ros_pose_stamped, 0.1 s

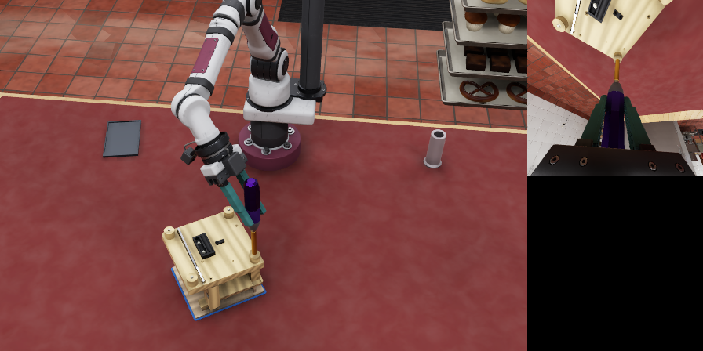R 480 28 265, 29 50 -82, -87 50 0, 29. Camera 1340 169 1224, -71 -10 -70, -13 99 -1
pose: {position: {x: 0.4805, y: 0.0282, z: 0.2651}, orientation: {x: -0.478, y: 0.825, z: 0.153, w: 0.261}}
gripper: {position: 0.0290}

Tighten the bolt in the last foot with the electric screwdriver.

pose: {position: {x: 0.4805, y: 0.0283, z: 0.2622}, orientation: {x: -0.478, y: 0.825, z: 0.152, w: 0.260}}
gripper: {position: 0.0000}
